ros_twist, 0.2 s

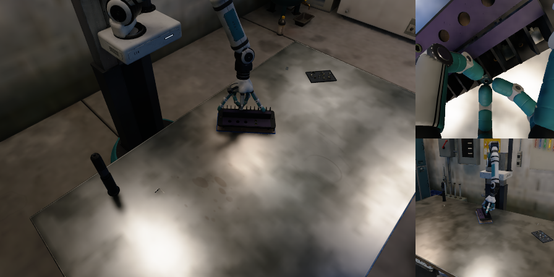R 551 219 61, 20 -22 -95, -62 73 -30, 18, tips 0 -16 132, 102 -33 137, 10 14 132, -9 14 132, -104 -34 137. Base. Camera 1119 -578 973, -46 46 -76, 72 70 -1

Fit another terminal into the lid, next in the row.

twist: {linear: {x: -0.004, y: 0.001, z: -0.011}, angular: {x: 0.00, y: 0.00, z: 0.09}}
gripper: {position: 0.003}
thumb: {thumb_x: 0.000, thumb_y: 0.000, thumb_z: 0.000}
index: {index_x: -0.005, index_y: 0.000, index_z: 0.003}
middle: {middle_x: 0.000, middle_y: 0.000, middle_z: 0.000}
ring: {ring_x: 0.000, ring_y: 0.000, ring_z: 0.000}
little: {little_x: 0.000, little_y: 0.000, little_z: 0.000}
cmd_vel: {linear: {x: 0.000, y: 0.000}, angular: {z: 0.00}}
